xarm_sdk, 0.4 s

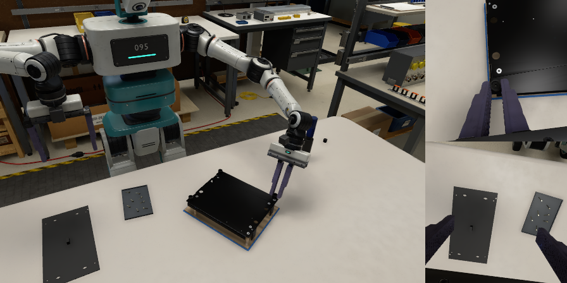R 379 -302 261, 0 0 -100, 0 100 0, 128. L 643 289 76, 22 -38 -90, -86 -51 0, 16. Base. Camera 1187 -244 782, -73 38 -57, 45 89 2
right.set_servo_cartesian([379.2, -302.1, 261.3, -179.7, -0.2, -180.0])
right.set_gripper_position(850)
left.set_servo_cartesian([642.9, 289.3, 75.6, 179.9, -26.1, -59.1])
left.set_gripper_position(106)
base.move(0.0, 0.0, 0.0)

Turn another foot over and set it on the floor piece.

left.set_servo_cartesian([643.4, 289.6, 68.5, 180.0, -26.1, -59.1])
left.set_gripper_position(1)
